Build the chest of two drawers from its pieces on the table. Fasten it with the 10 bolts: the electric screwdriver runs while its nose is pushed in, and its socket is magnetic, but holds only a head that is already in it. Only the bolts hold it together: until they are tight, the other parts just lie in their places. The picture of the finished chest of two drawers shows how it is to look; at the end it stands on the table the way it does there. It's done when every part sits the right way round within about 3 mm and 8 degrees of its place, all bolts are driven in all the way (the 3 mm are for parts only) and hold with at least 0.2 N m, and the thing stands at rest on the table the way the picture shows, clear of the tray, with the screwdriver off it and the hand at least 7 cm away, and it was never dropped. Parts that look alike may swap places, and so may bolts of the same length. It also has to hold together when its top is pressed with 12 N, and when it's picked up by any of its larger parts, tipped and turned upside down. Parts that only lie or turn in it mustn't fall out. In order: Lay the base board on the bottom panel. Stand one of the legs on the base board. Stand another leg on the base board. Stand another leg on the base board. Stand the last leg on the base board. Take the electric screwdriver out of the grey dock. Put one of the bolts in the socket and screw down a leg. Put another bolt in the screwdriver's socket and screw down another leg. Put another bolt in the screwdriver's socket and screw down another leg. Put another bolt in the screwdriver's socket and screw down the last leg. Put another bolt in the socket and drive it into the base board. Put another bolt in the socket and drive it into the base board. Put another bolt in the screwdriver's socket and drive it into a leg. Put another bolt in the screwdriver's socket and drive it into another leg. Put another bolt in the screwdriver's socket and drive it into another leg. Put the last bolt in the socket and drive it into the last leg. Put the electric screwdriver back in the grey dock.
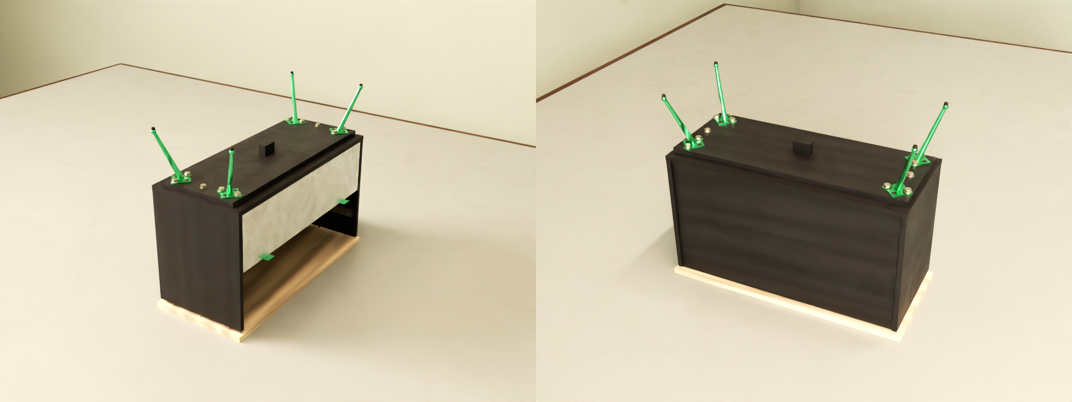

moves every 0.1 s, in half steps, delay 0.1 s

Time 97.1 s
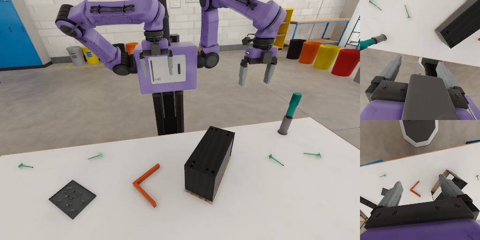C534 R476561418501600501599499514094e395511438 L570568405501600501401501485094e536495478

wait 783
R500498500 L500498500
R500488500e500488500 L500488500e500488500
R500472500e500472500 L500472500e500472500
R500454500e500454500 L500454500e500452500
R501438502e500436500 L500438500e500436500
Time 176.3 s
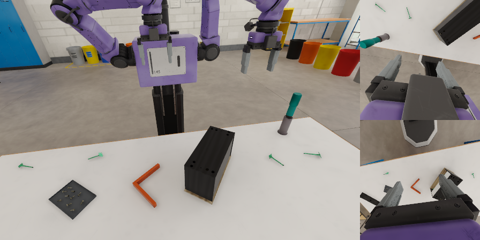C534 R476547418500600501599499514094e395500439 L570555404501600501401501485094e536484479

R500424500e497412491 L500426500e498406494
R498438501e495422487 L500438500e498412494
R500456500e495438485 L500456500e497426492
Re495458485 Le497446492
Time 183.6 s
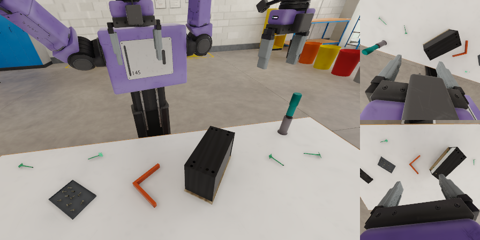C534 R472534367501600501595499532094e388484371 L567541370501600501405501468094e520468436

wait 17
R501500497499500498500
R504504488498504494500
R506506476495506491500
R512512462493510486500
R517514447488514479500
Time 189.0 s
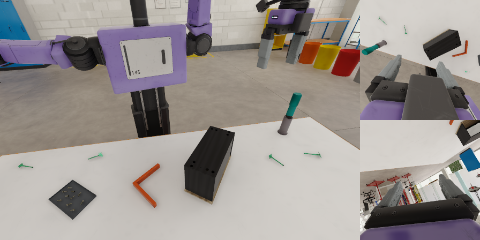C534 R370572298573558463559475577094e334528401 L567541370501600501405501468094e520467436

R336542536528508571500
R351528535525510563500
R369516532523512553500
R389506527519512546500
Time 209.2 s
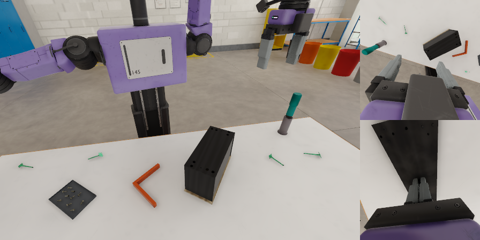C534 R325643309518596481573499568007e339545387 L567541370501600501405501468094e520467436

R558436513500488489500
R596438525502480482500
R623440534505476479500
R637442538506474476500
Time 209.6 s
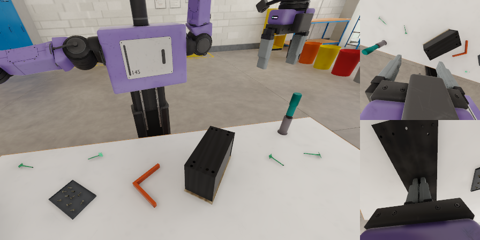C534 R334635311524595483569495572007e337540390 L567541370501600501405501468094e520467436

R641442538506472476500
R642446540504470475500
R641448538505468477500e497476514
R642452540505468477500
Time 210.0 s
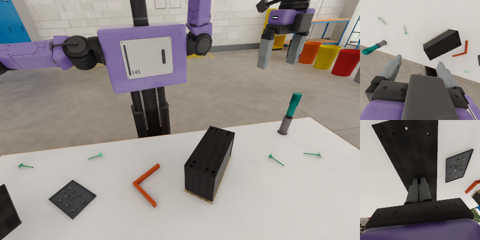C534 R356626317538592490557486581007e335534395 L567541370501600501405501468094e520467436

R643452538503468480500
R643454542503466480500
R641452543502464482500
R639454544500464483500
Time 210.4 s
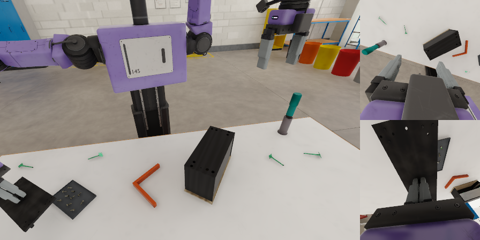C534 R378619323548588499540480589007e335531396 L567541370501600501405501468094e520466436

R638456542501464485500
R639462539499464485500
R638466535500462487500
R639468537498462488500
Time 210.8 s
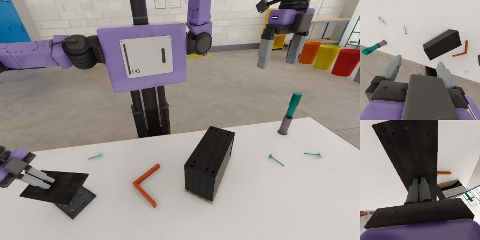C534 R399612329554584509520477595007e335533395 L567541370501600501405501468094e520466436

R638468540496460489500
R638468542495462491500e523546451
R638470542495460491500
R640472541494460494500e540564435
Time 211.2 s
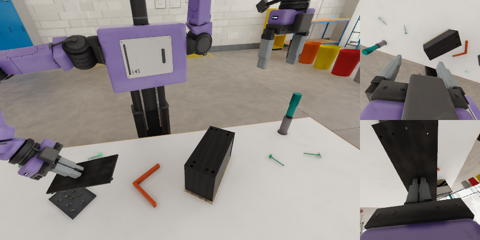C534 R421607335556581519498479598007e338538388 L567541370501600501405501468094e520466436

R639472539494460496500 Le500498500
R639474539492460496500e564566424
R639476537490462497500
R639480539489462498500
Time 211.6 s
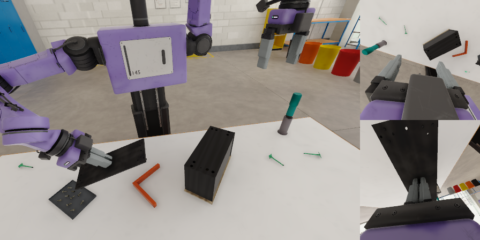C534 R445603342551581529473483595007e348550374 L567541370501600501405501468094e520467436

R639480539489462500500e602556418
R639480539487460500500
R639484539486460503500
R639488539484460504500e637528427
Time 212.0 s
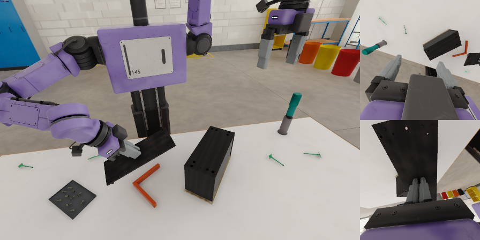C534 R464600347545582534456487589007e360557364 L567541370501600501405501468094e520467436

R638490540483460506500
R638494540483462506500e651512446
R635494539481462507500
R634496537479462507500e661494470
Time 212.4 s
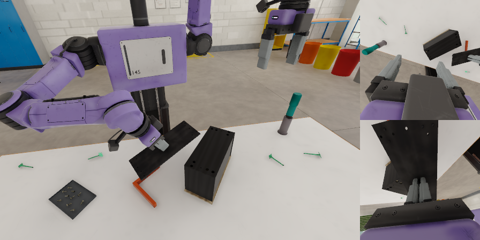C534 R485599353535587536438493578007e382560353 L567541370501600501405501468094e520467436

R636496534477462508500
R636500534478462510500e671480496
R634502530478464510500
R627508529478466510500e660476525
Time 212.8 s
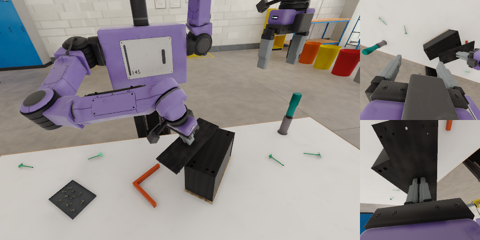C534 R507599358523592532423497564007e408558349 L567541370501600501405501468094e520467436

R613516525480470509500
R585528523483478506500
R552542515491486503500
R524542508e528520520
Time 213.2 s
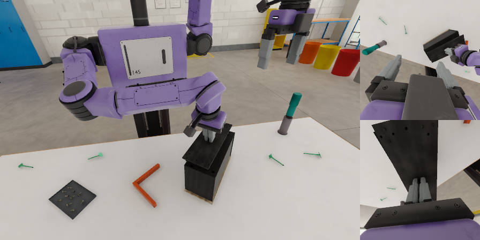C534 R524602362513596525414498551007e432555353 L568541370501600501405501468094e520467436

R507532502
R500516500499500498500
hold
hold
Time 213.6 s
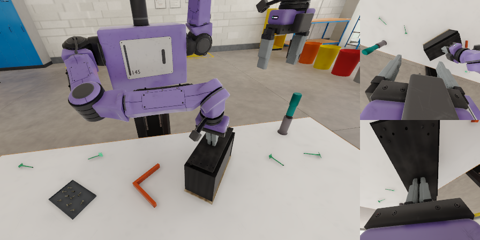C534 R526607363513596525413499550007e435557356 L567541370501600501405501468094e520467436

hold
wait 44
R500500500
R500506500498500501500
R500512500
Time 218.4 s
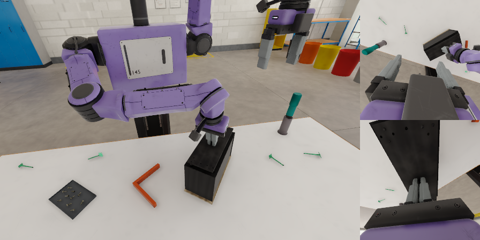C534 R526607363513596524413499550007e435557356 L567541370501600501405501468094e520467436

R500514500497498499500
R500512500
R499508498
hold
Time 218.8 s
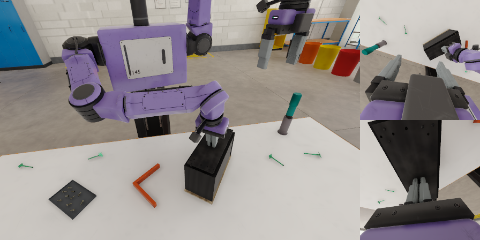C534 R526609363513596523413500549007e435558356 L567541370501600501405501468094e520467436

R501504497
R502504499
R501504502
R499504503500502500500
R498504501500500500500
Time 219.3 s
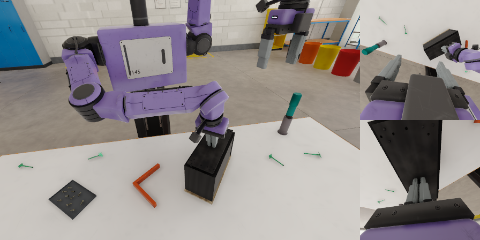C534 R526609363513596523413500549007e435558356 L567541370501600501405501468094e520467436

R497504499
R499504498
R501504497
R502504499
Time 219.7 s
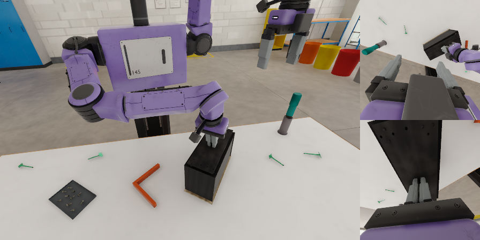C534 R526609363513596523413500549007e435558356 L567541370501600501405501468094e520467436

R501504502
hold
R498504501
hold
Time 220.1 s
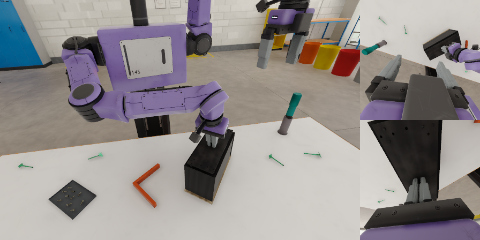C534 R526609363513596523413500549007e435558356 L567541370501600501405501468094e520467436

hold
R500506500
R500508500
hold
hold
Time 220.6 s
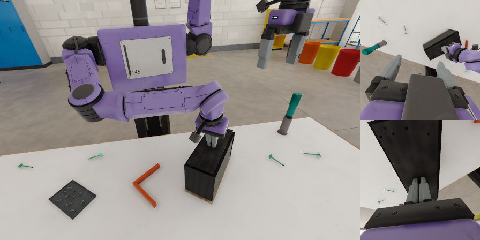C534 R526609363513596523413500549007e435558356 L567541370501600501405501468094e520467436

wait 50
R501506497500500500500
hold
R500506500
R498506501
R496506499
hold
R497504497
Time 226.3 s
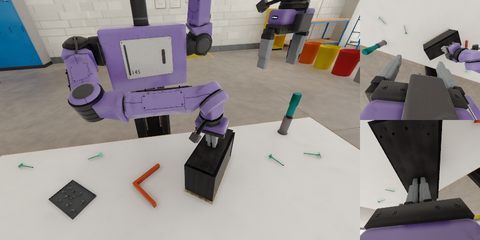C534 R526609363514596523413500549007e435558355 L567541370501600501405501468094e520467436

R499504496
R502504499e501510504
R503504501500500500500
R499504503
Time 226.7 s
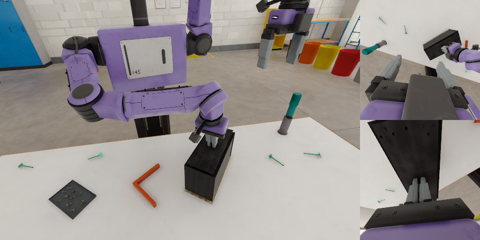C534 R526609363514596523413500549007e435558356 L567541370501600501405501468094e520467436

hold
R498506501
R497506499
R498506501
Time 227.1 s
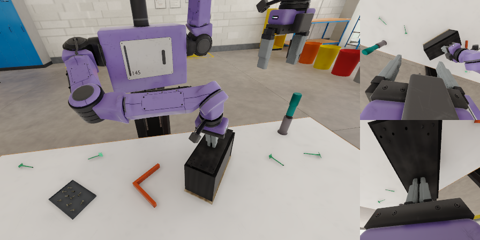C534 R526609363514596523413501549007e435559356 L567541370501600501405501468094e520468436

hold
R500508500
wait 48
R502506499
R503504501
R501504502499500498500
R499504503
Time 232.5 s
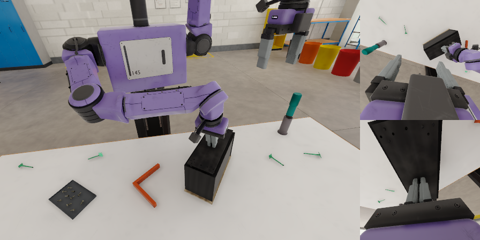C534 R526609363514596523413501549007e435559356 L567541370501600501405501468094e520468436

R498504501
R497506497500502500500
R499506496500500500500
R503506497
